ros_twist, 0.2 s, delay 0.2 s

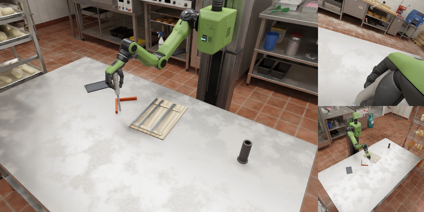R 706 -204 188, 13 15 -98, 93 -36 7, 21, tips 16 21 124, 24 57 125, 6 58 125, -11 43 56. Base. Camera 1400 640 845, -63 -50 -59, -62 78 0

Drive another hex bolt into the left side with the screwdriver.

twist: {linear: {x: 0.032, y: 0.143, z: 0.001}, angular: {x: -0.22, y: 0.07, z: 0.64}}
gripper: {position: 0.007}
thumb: {thumb_x: 0.000, thumb_y: 0.000, thumb_z: 0.000}
index: {index_x: 0.000, index_y: 0.000, index_z: 0.000}
middle: {middle_x: 0.000, middle_y: 0.000, middle_z: 0.000}
ring: {ring_x: 0.000, ring_y: 0.000, ring_z: 0.000}
cmd_vel: {linear: {x: 0.000, y: 0.000}, angular: {z: 0.00}}
